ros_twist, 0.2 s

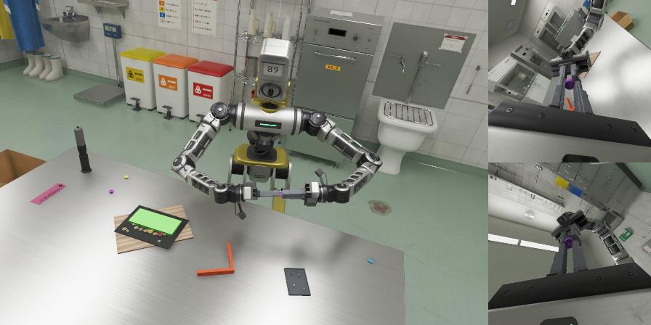R 459 44 222, 0 99 14, -77 9 -63, 12. L 459 77 224, 0 -99 -14, -45 13 -88, 17. Base. Camera 1471 -89 986, -85 0 -53, -6 99 9

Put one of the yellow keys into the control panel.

right_twist: {linear: {x: -0.001, y: 0.015, z: 0.001}, angular: {x: 0.00, y: 0.00, z: 0.00}}
right_gripper: {position: 0.012}
left_twist: {linear: {x: 0.000, y: 0.000, z: 0.000}, angular: {x: 0.00, y: 0.00, z: 0.00}}
left_gripper: {position: 0.009}
cmd_vel: {linear: {x: 0.000, y: 0.000}, angular: {z: 0.00}}
